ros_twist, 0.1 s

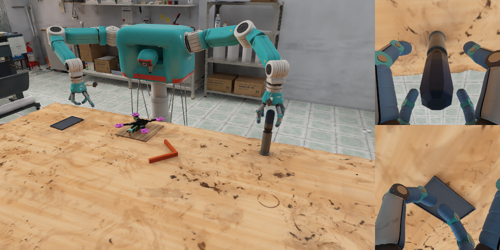R 414 -261 99, 0 0 -100, 98 -17 0, 7, tips 0 -10 111, 97 0 108, 0 10 111, -96 0 109. L 380 727 168, -1 0 -100, 66 -75 0, 90, tips 0 52 123, 52 0 123, 0 -51 123, -52 0 123. Base. Camera 1450 790 635, -83 -34 -44, -38 93 0

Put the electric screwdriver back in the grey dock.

right_twist: {linear: {x: 0.000, y: 0.000, z: 0.000}, angular: {x: 0.00, y: 0.00, z: 0.00}}
right_gripper: {position: 0.007}
right_thumb: {thumb_x: 0.000, thumb_y: 0.000, thumb_z: 0.000}
right_index: {index_x: 0.000, index_y: 0.000, index_z: 0.000}
right_middle: {middle_x: 0.000, middle_y: 0.000, middle_z: 0.000}
right_ring: {ring_x: 0.000, ring_y: 0.000, ring_z: 0.000}
left_twist: {linear: {x: 0.008, y: -0.005, z: 0.199}, angular: {x: 0.00, y: 0.00, z: 0.00}}
left_gripper: {position: 0.090}
left_thumb: {thumb_x: 0.000, thumb_y: 0.000, thumb_z: 0.000}
left_index: {index_x: 0.000, index_y: 0.000, index_z: 0.000}
left_middle: {middle_x: 0.000, middle_y: 0.000, middle_z: 0.000}
left_ring: {ring_x: 0.000, ring_y: 0.000, ring_z: 0.000}
cmd_vel: {linear: {x: 0.000, y: 0.000}, angular: {z: 0.00}}
